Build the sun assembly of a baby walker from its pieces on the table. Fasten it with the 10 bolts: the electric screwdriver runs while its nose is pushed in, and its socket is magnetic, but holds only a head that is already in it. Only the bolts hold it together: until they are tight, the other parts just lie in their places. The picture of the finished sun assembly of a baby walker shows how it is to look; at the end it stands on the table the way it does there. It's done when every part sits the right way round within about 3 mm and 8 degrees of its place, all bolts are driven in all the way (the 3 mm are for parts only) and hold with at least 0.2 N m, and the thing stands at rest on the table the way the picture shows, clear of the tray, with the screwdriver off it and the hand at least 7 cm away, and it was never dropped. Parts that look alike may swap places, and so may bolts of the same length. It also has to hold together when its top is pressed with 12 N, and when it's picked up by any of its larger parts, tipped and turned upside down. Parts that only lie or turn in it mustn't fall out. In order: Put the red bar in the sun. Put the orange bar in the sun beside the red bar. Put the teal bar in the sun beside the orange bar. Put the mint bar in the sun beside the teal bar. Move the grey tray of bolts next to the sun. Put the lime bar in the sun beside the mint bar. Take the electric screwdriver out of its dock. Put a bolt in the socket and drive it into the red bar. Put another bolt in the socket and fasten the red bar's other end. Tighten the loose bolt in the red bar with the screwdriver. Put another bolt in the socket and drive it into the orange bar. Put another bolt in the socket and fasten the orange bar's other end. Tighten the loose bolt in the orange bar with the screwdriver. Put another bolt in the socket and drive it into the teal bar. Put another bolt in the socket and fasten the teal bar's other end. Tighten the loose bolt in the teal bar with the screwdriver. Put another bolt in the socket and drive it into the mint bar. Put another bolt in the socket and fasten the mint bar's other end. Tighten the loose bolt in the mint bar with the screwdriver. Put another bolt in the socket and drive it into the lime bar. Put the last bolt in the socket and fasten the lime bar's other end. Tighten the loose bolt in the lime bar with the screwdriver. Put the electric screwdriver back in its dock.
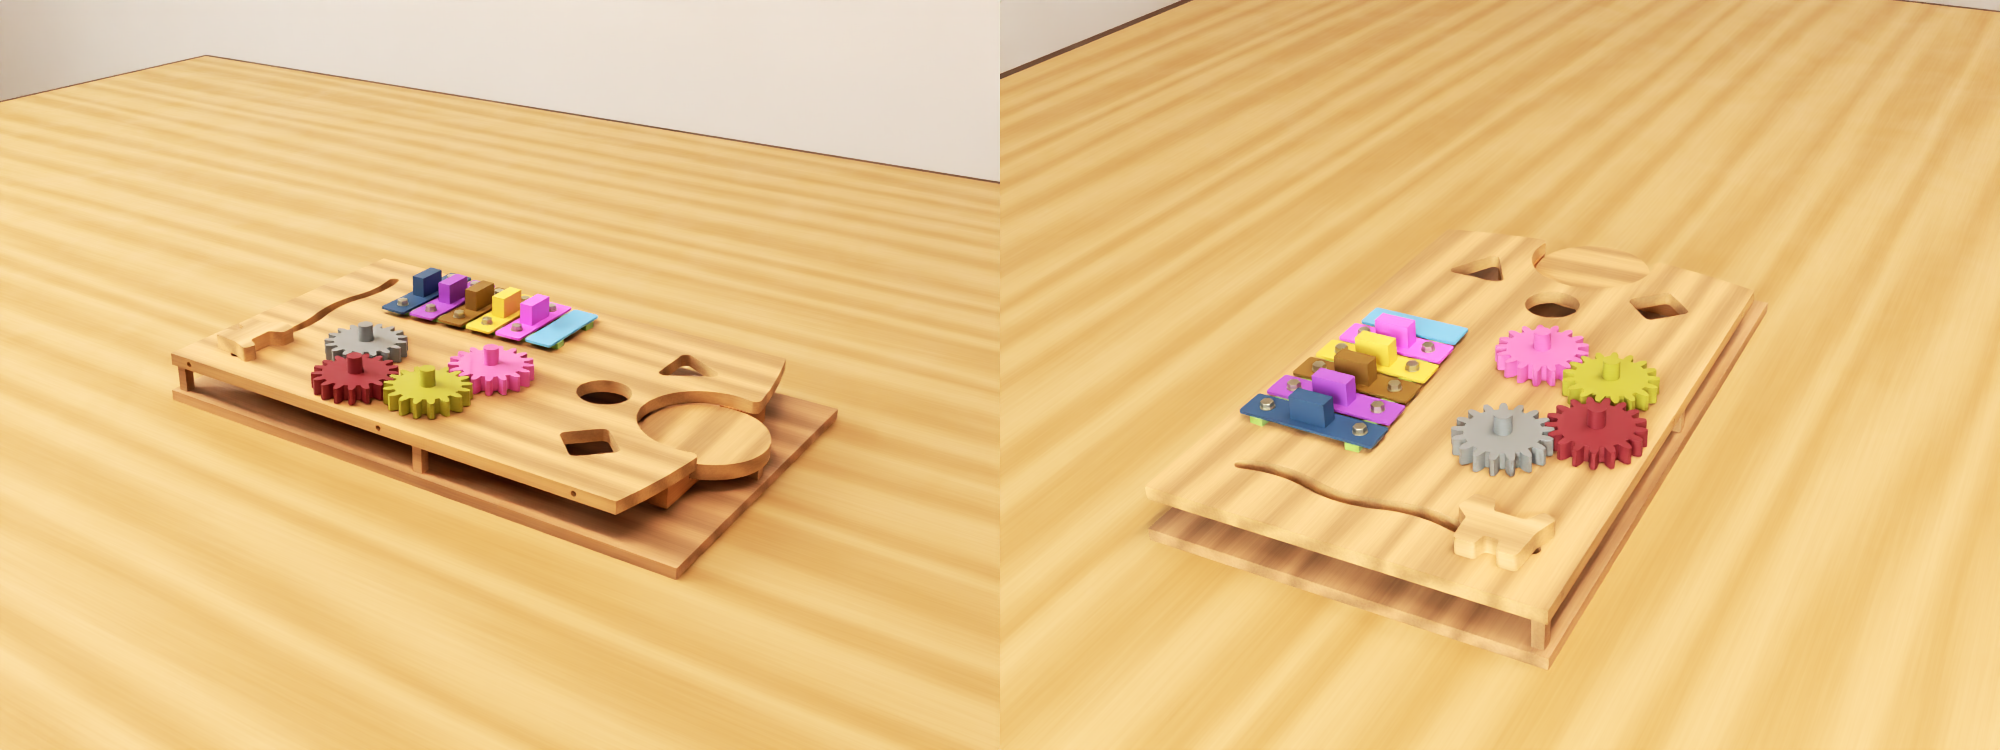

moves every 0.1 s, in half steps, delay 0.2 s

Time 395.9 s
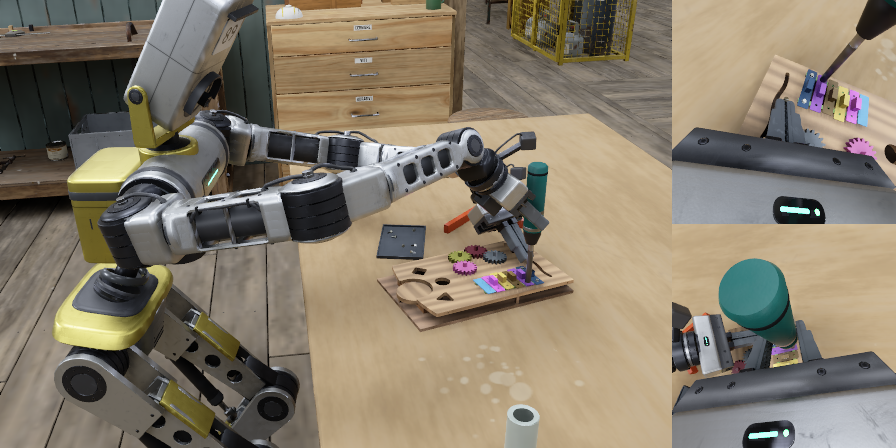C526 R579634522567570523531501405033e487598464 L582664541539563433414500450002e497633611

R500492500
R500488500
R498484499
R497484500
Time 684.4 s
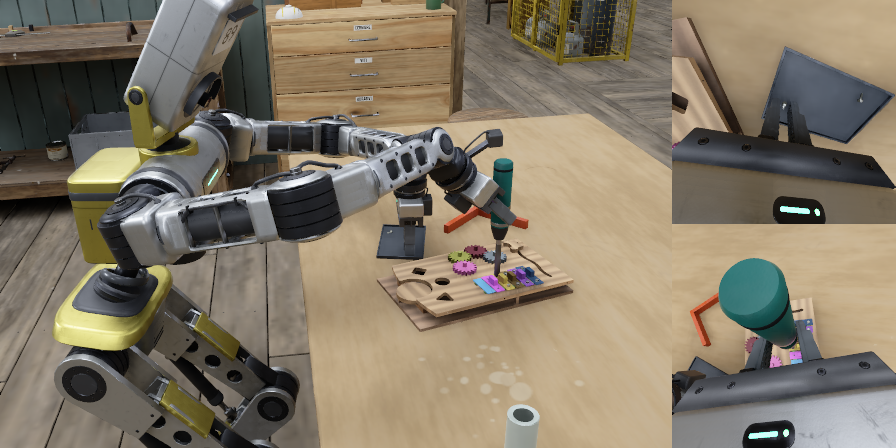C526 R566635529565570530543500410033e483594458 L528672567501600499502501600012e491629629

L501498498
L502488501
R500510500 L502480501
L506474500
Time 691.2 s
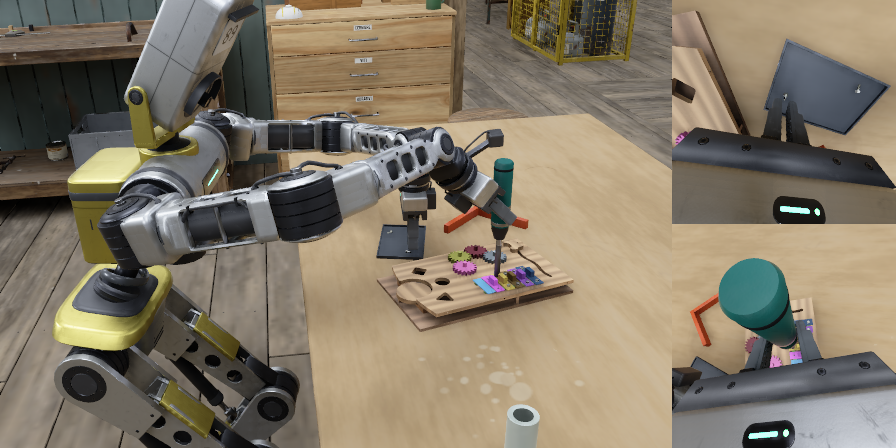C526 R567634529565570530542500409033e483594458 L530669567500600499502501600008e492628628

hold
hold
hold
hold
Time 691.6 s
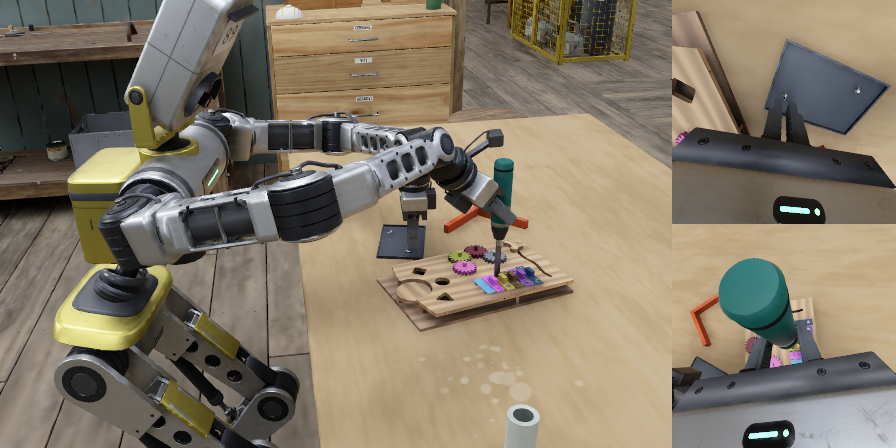C526 R567634529565570530542500409033e483594458 L530669567500600499502501600008e492628628

hold
hold
hold
hold
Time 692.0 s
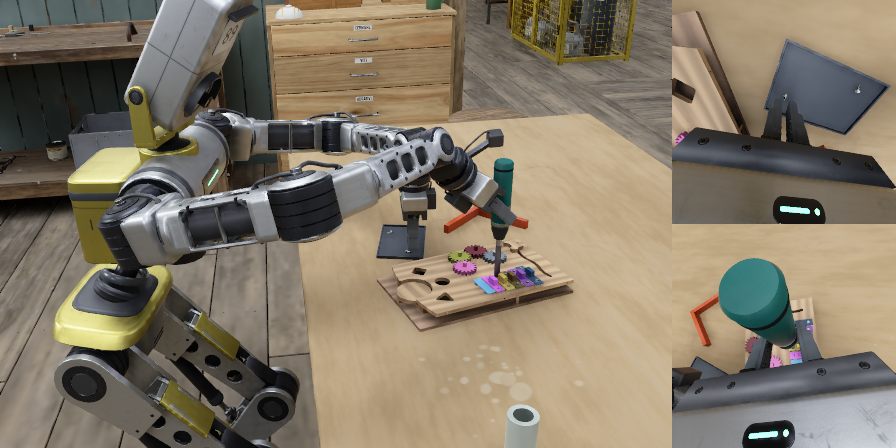C526 R567634529565570530542500409033e483594458 L530669567500600499502501600008e492628628

hold
hold
hold
hold
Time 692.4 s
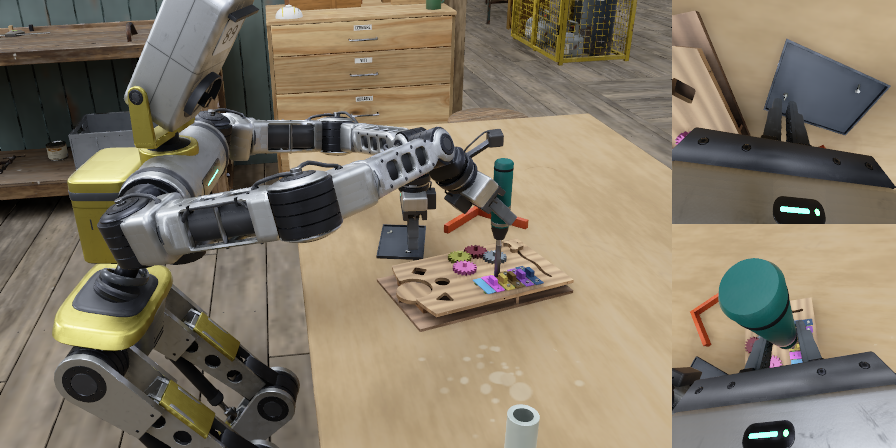C526 R567634529565570530542500409033e483594458 L530669567500600499502501600008e492628628

hold
L500500500500498500500
L500502500500494500500
L500504500500492500500
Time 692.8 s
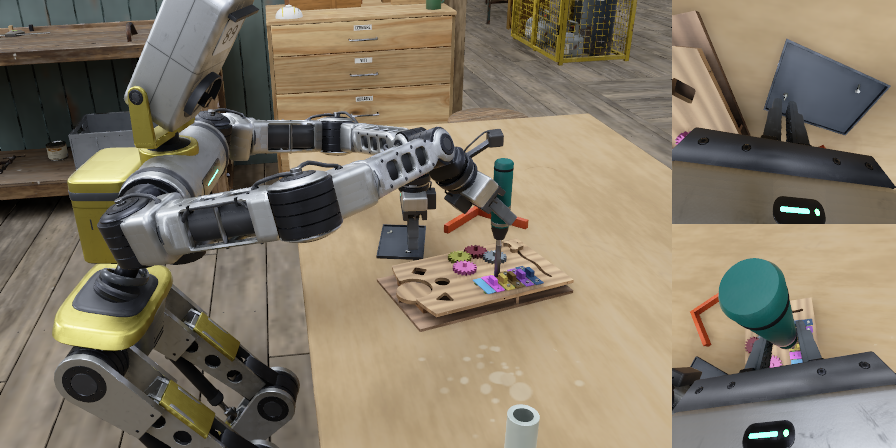C526 R567634529565570530542500409033e483594458 L530669567500600499502501600008e492628628

L499506502500492500500
L499504502500492500500
L500504500500492500500
L501504498500494500500
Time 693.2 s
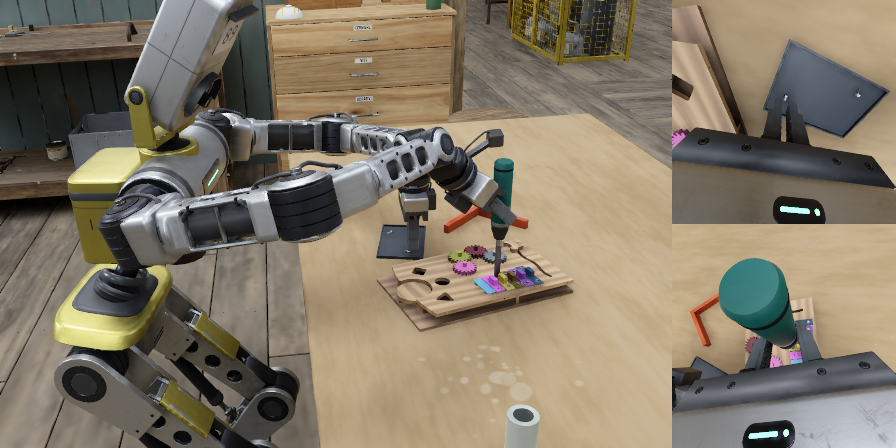C526 R567634529565570530542500409033e483594458 L530669567501600499495501600008e492628628

L501508498
L500508500
L500508500
L500506500
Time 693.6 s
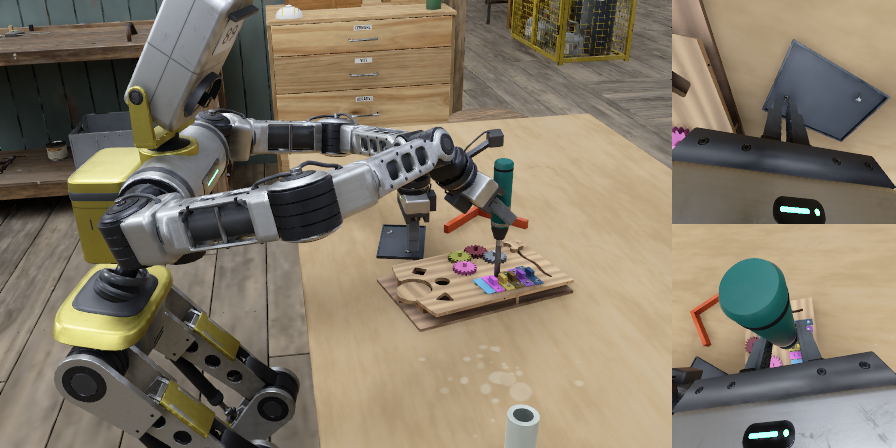C526 R567634529565570530542500409033e483594458 L530671567501600499493501600008e492629628

L499506502
hold
L500502500
hold
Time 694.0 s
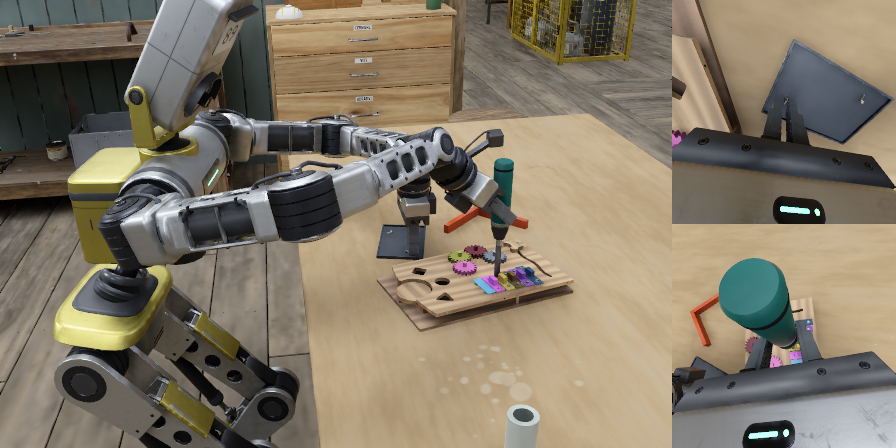C526 R567634529565570530542500409033e483594458 L530672567501600499493501600008e492629628

hold
L500500500500498500492
hold
hold
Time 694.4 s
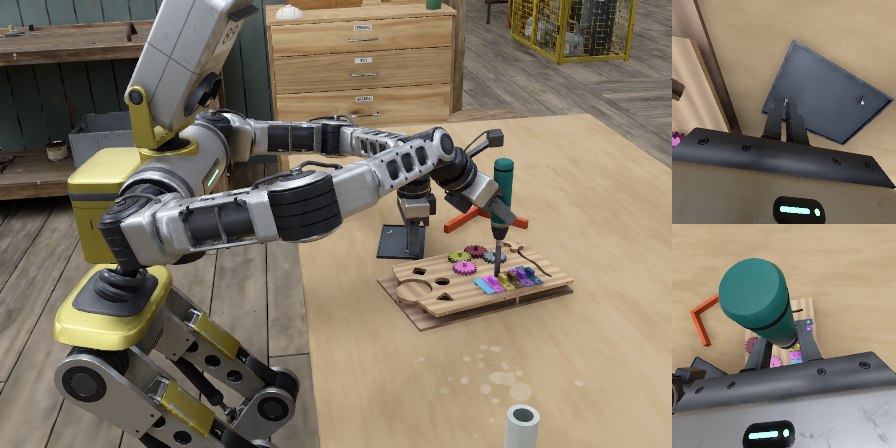C526 R567634529565570530542500409033e483594458 L530672567501600499493501600008e492629628

hold
hold
hold
hold
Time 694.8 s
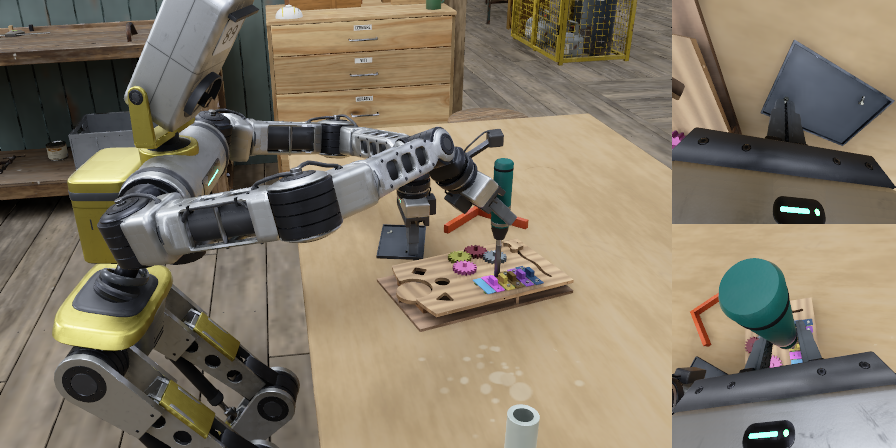C526 R567634529565570530542500409033e483594458 L530672567501600499492501600002e492629628

hold
hold
hold
hold
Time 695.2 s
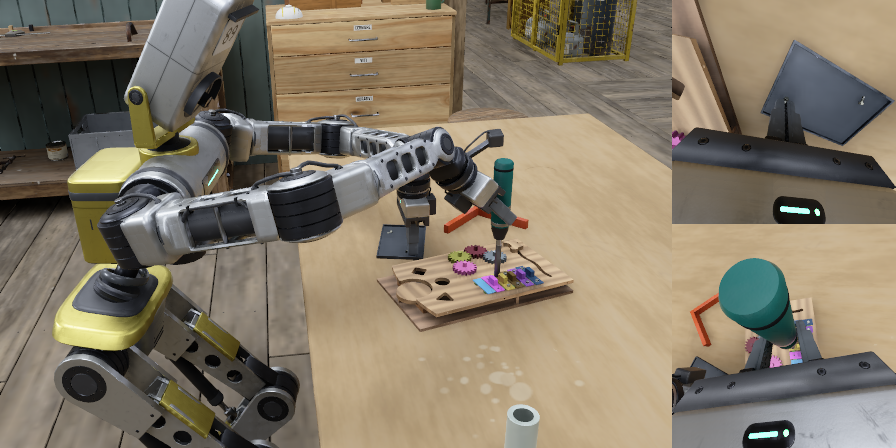C526 R567634529565570530542500409033e483594458 L530672567501600499492501600002e492629628

hold
hold
hold
hold
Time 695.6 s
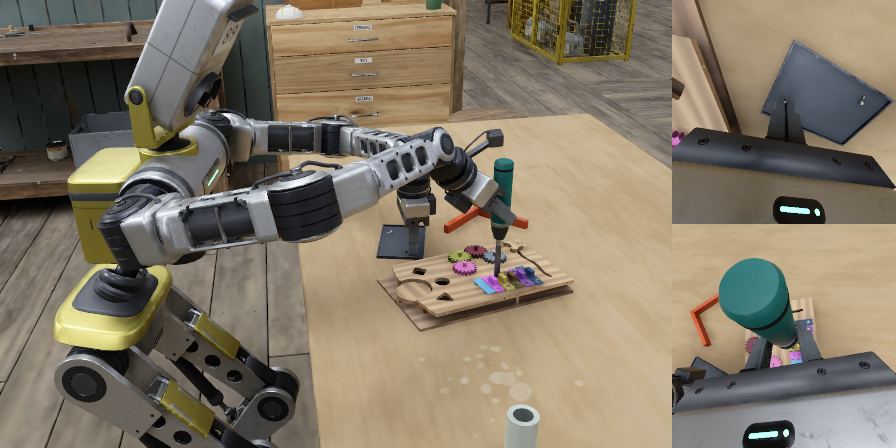C526 R567634529565570530542500409033e483594458 L530672567501600499492501600002e492629628

hold
hold
hold
hold
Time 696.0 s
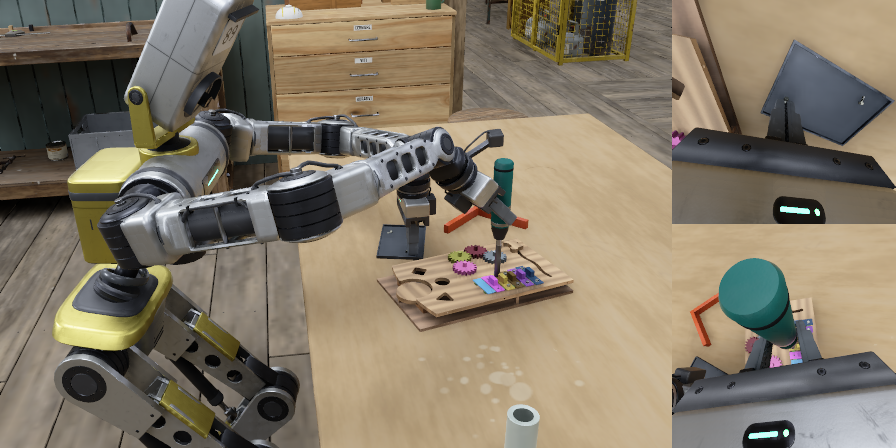C526 R567634529565570530542500409033e483594458 L530672567501600499492501600002e492629628

hold
hold
hold
hold
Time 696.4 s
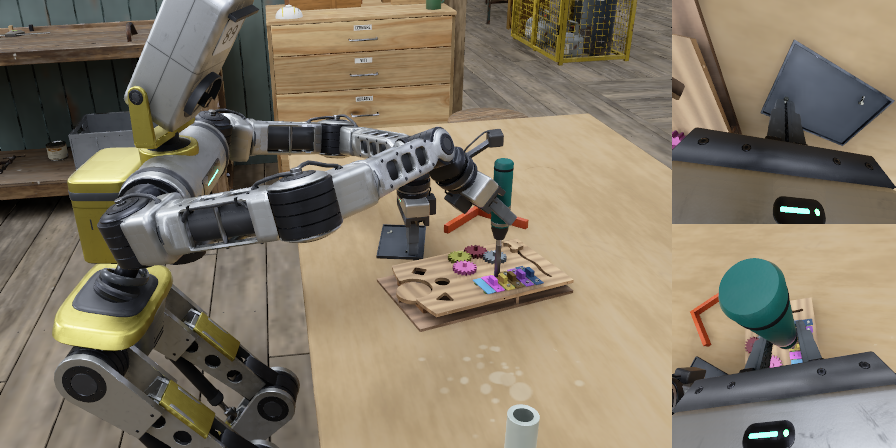C526 R567634529565570530542500409033e483594458 L530672567501600499492501600002e492629628

hold
hold
hold
hold
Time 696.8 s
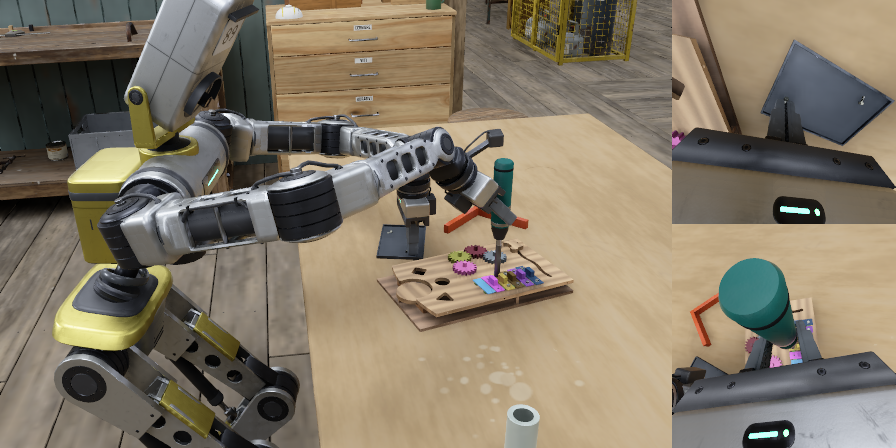C526 R567634529565570530542500409033e483594458 L530672567501600499492501600002e492629628

hold
hold
hold
hold
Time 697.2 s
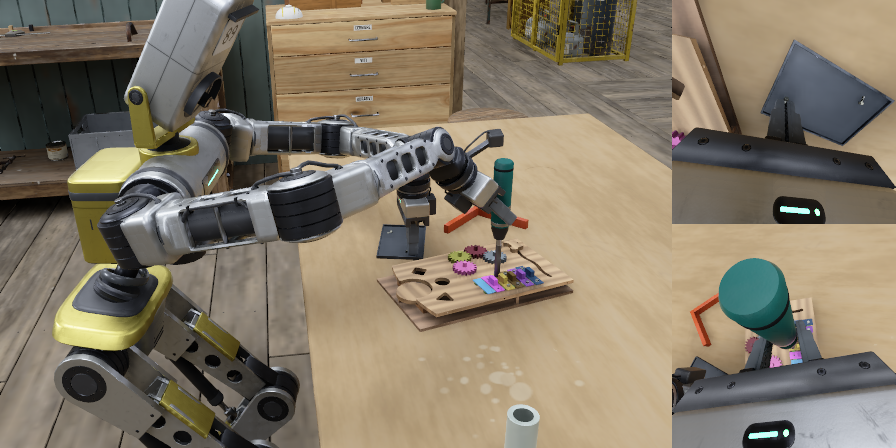C526 R567634529565570530542500409033e483594458 L530672567501600499492501600002e492629628

hold
hold
hold
hold
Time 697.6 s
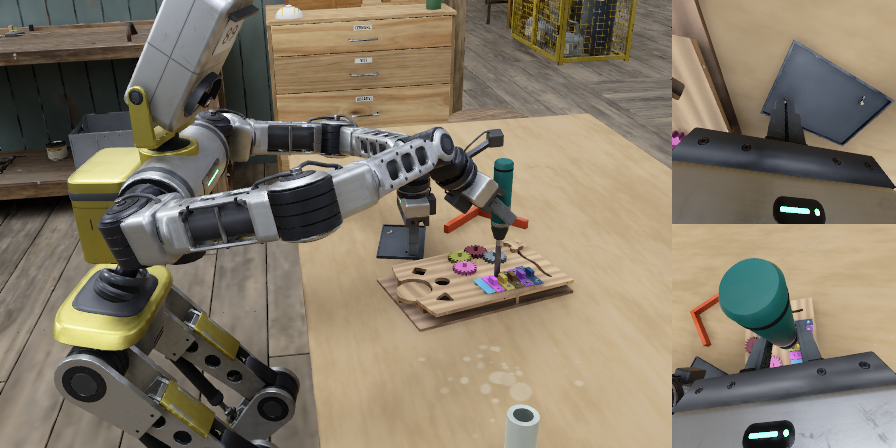C526 R567634529565570530542500409033e483594458 L530672567501600499492501600002e492629628

hold
hold
hold
hold
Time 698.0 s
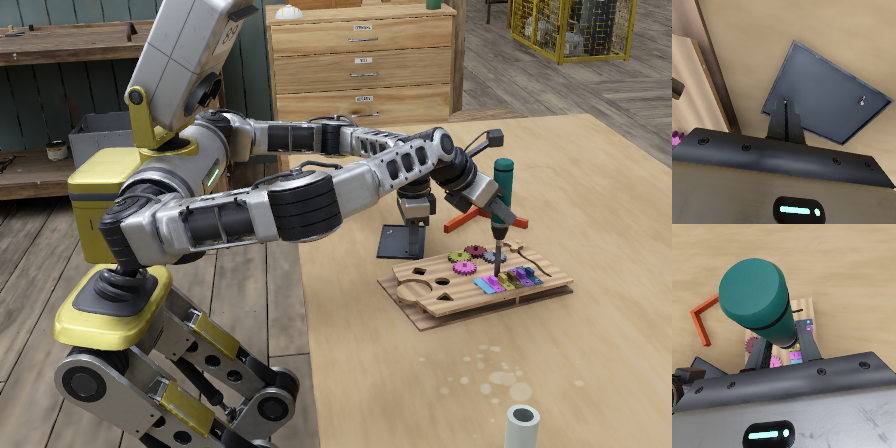C526 R567634529565570530542500409033e483594458 L530672567501600499492501600002e492629628

hold
hold
hold
hold
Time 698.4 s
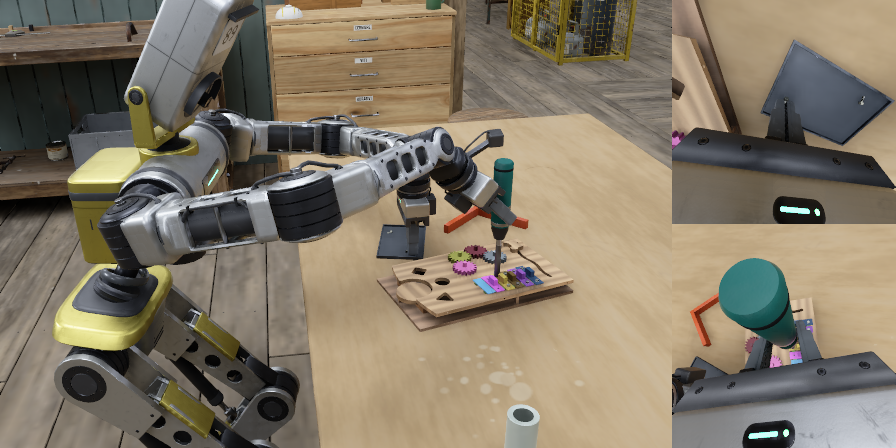C526 R567634529565570530542500409033e483594458 L530672567501600499492501600002e492629628

hold
hold
hold
hold
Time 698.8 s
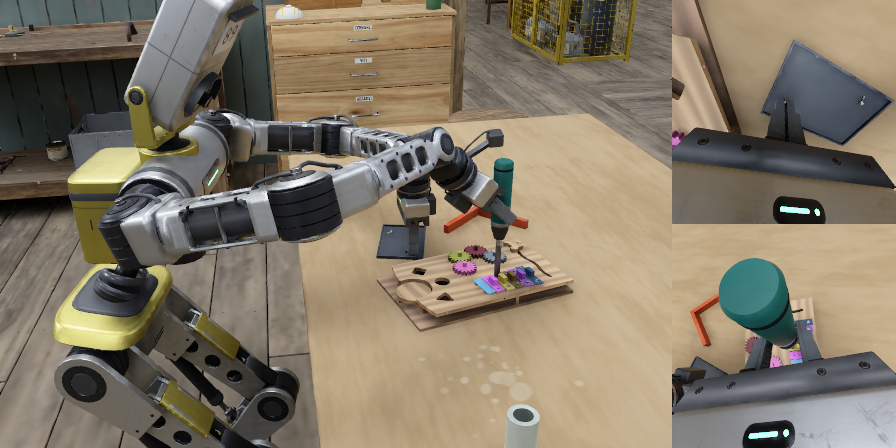C526 R567634529565570530542500409033e483594458 L530672567501600499492501600002e492629628

hold
hold
hold
hold
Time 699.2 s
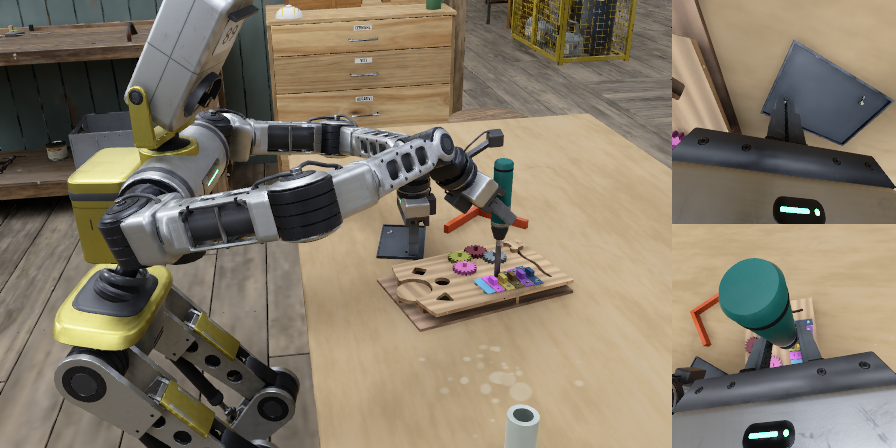C526 R567634529565570530542500409033e483594458 L530672567501600499492501600002e492629628

hold
hold
hold
hold
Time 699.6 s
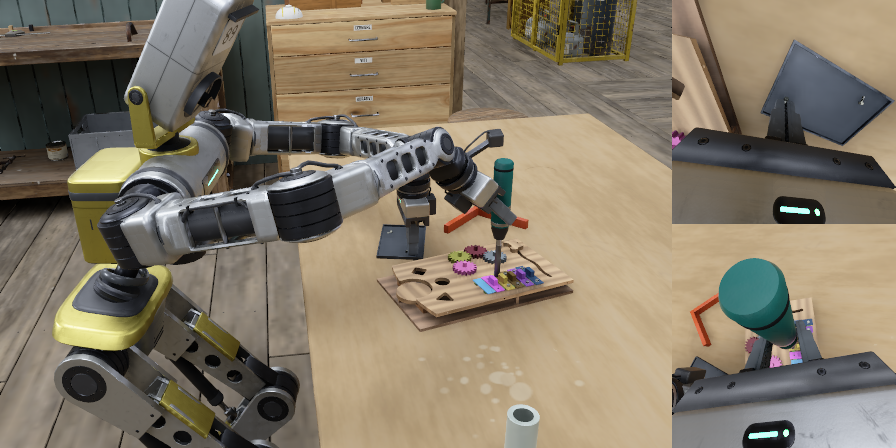C526 R567634529565570530542500409033e483594458 L530672567501600499492501600002e492629628

hold
hold
L500492500
L503476500499498502500
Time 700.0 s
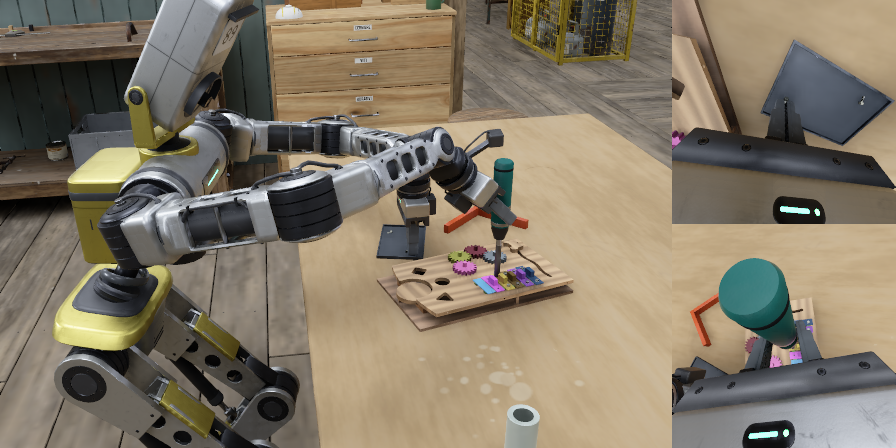C526 R567634529565570530542500409033e483594458 L530672567501600499492501600002e492629628

L513464501493490502500
L526462501485480505500
L535464499482472508500
L537466495482470508500
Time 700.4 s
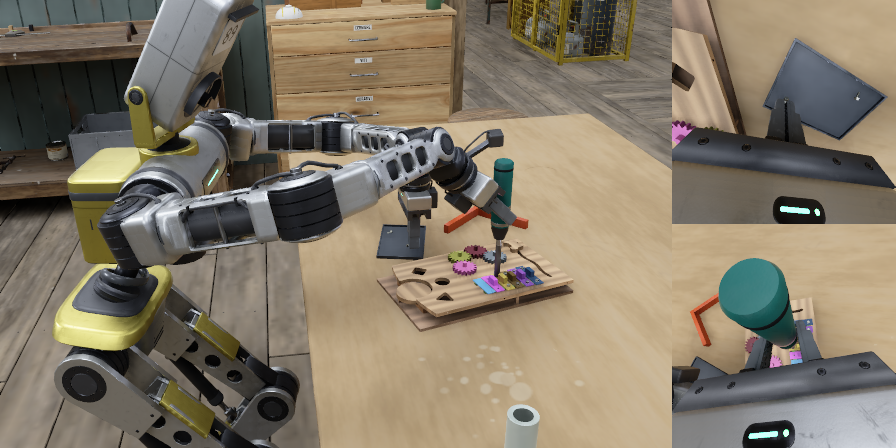C526 R567634529565570530542500409033e483594458 L532666567500600495486504599002e492627628

L532470488482472508500
L530472484481472510500
L528474480482472511500
L525476477482472511500
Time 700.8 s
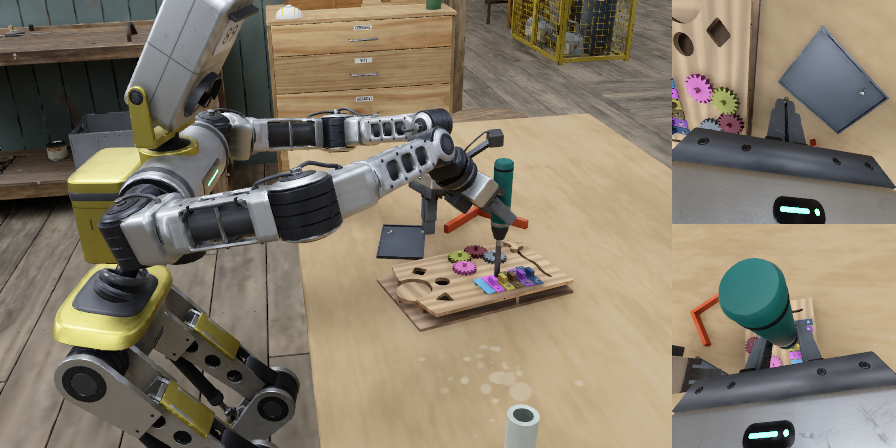C526 R567634529565570530542500409033e483594458 L539659566495598481464516592002e494625626

L522480472481472513500
L518484468482472514500
L515488468484472515500
L513490467483474517500
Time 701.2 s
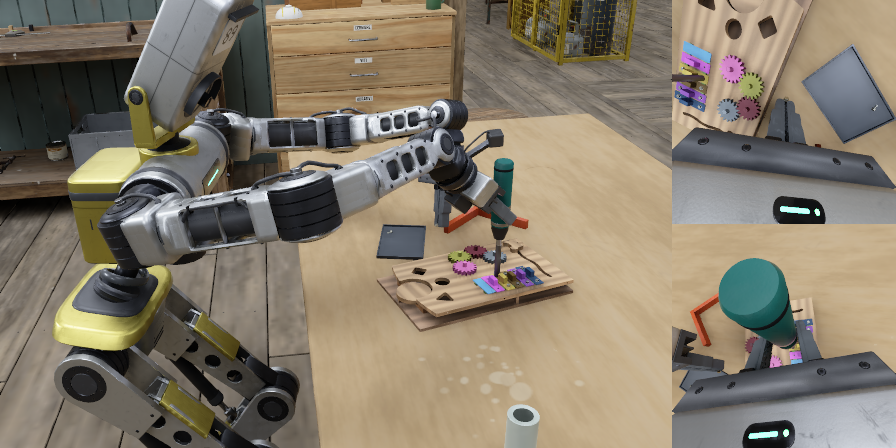C526 R567634529565570530542500409033e483594458 L545654560491593465444524579002e496625621

L509494465483474517500
L506498463484474518500
L503500463483476520500
L498506463484476521500
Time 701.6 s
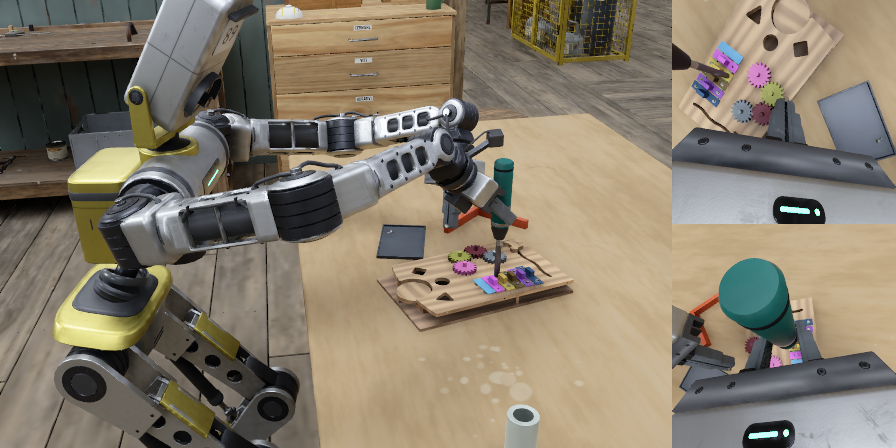C526 R567634529565570530542500409033e483594458 L547652553488587452426525562002e497626617

L493510465484476521500
L488512465484478521500
L481516467485480524500
L477518469486480525500
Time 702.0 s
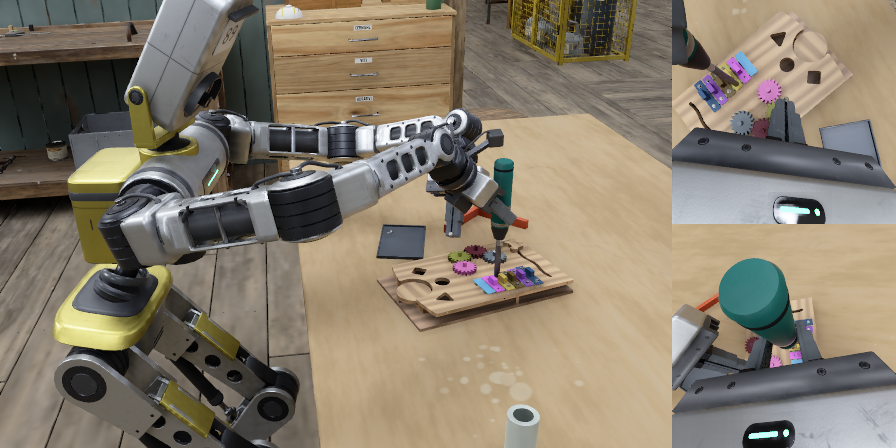C526 R567634529565570530542500409033e483594458 L546654545485578439412518545002e496631616

L474524472486480525500
L471530475486480522500
L478528486488486516500
L491522495
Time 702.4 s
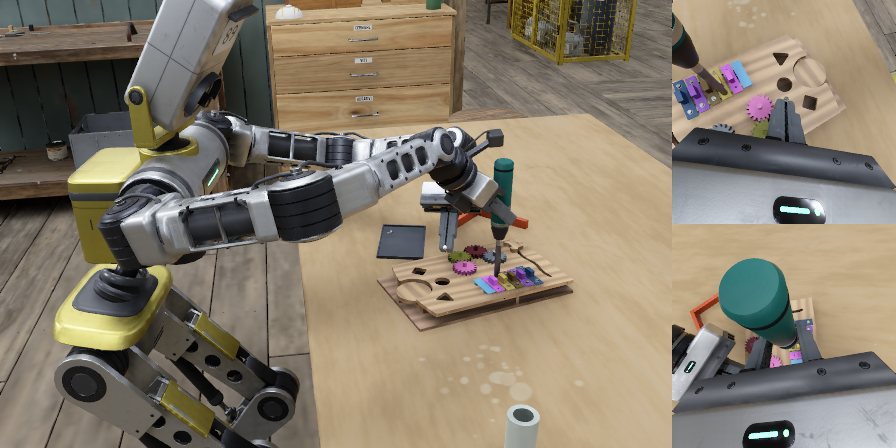C526 R567634529565570530542500409033e483594458 L541659538482568429404505529002e493640618

L498516499
L500510500
L500506500
L500504500
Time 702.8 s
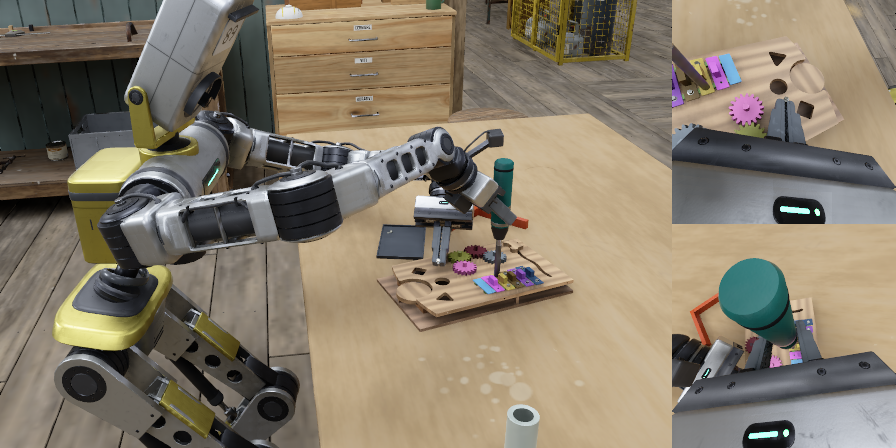C526 R567634529565570530542500409033e483594458 L539663536482564425403501525002e492643619

hold
L500502500
hold
hold
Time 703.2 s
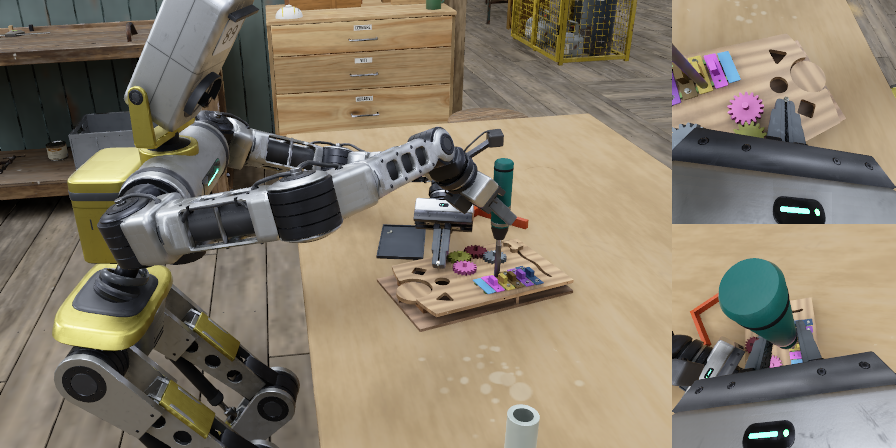C526 R567634529565570530542500409033e483594458 L539664536482564425403501525002e491643619

hold
hold
hold
hold
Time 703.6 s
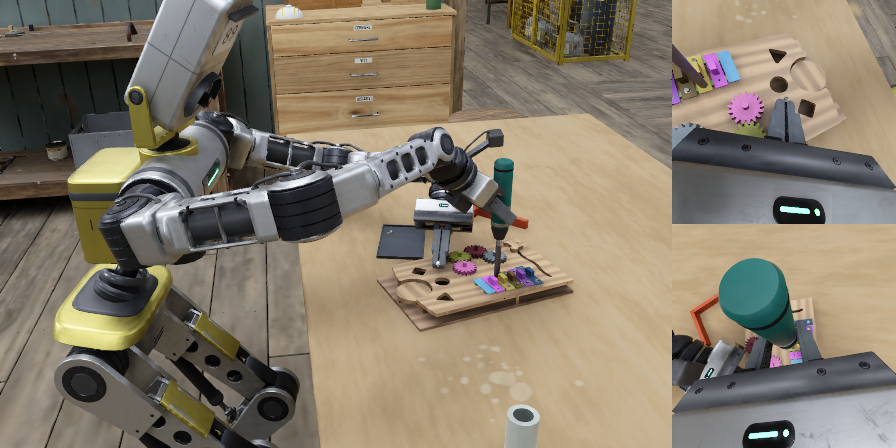C526 R567634529565570530542500409033e483594458 L539664536482564425403501525002e491643619

Le505480510
Le507464517
Le507462517
Le507466514
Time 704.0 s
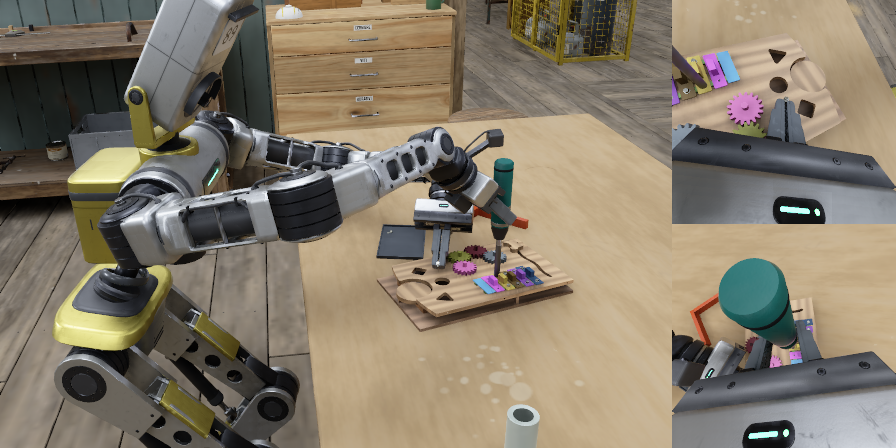C526 R567634529565570530542500409033e483594458 L539664536481564425403501525002e492639621

Le508466512
Le505470510
hold
hold
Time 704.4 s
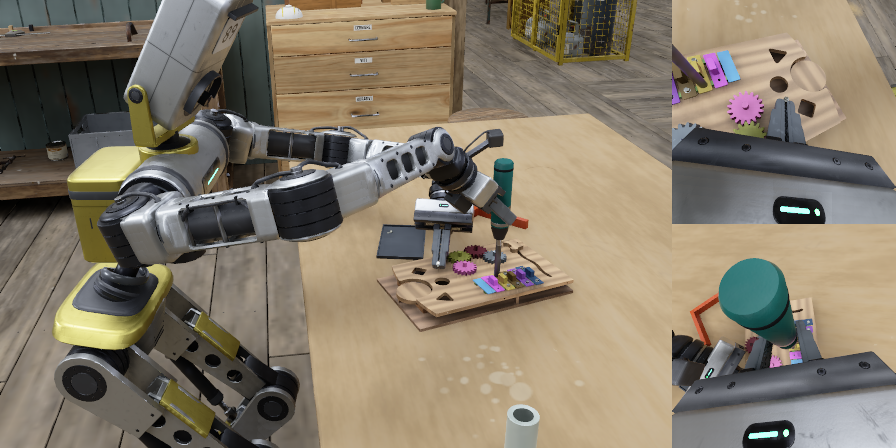C526 R566635529565570530542500409033e483594458 L539664536481564425403501525002e493632623

hold
hold
hold
hold
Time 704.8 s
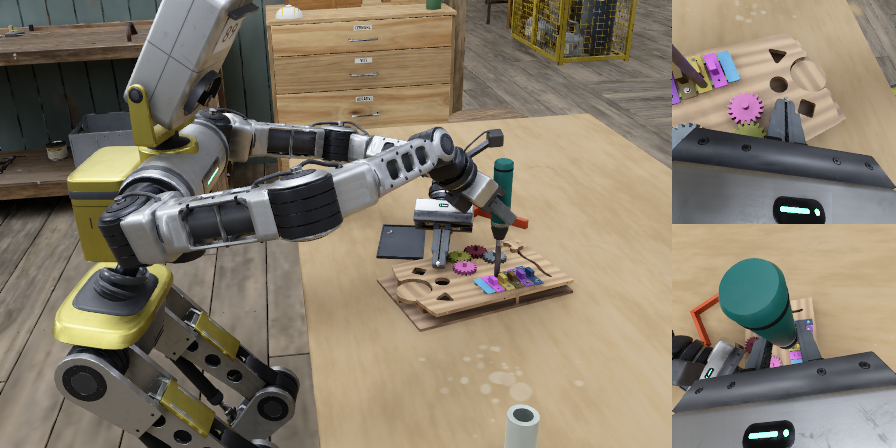C526 R567634529565570530542500409033e484594458 L539664537481564425403501525002e493631624

hold
hold
hold
hold
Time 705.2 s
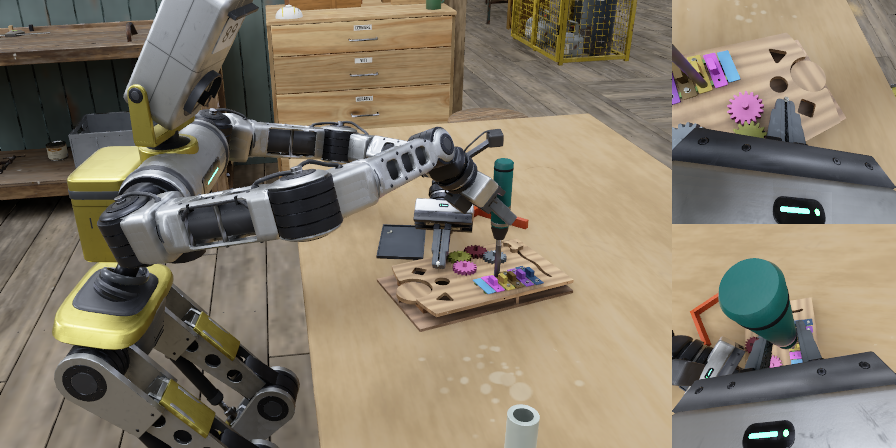C526 R567634529565570530542500409033e483594458 L539664537481564425403501525002e493632624

hold
hold
R500502500499498502500 L500502500
R500502500499494502500 L500504500
